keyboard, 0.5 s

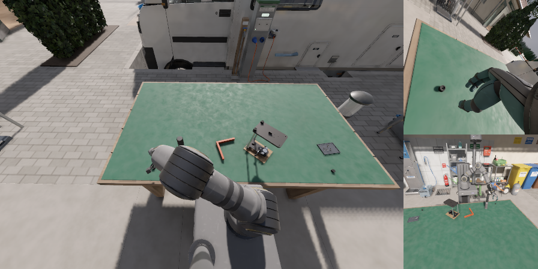R -248 687 318, 0 100 -1, -69 1 73, 30, tips 12 18 105, 20 60 105, 6 61 105. Base. Head 1 55. Camera 785, 0 82 58, 100 0 0

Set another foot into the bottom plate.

> a17 f36 s12
